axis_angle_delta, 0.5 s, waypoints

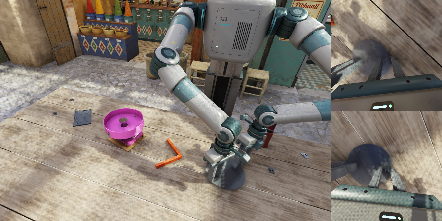R 621 51 23, 0 0 -100, 75 -66 0, 33. L 517 142 18, 19 -16 -97, -73 64 -25, 32. Base. Camera 1129 0 698, -77 -26 -59, -33 94 2

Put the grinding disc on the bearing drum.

right position: 0.1 -0.1 -0.2
left position: 0.0 0.0 0.0; rotation: -0.71 0.71 0.02 0.1; gripper: 3.2
base: 0.0 0.0 0.0
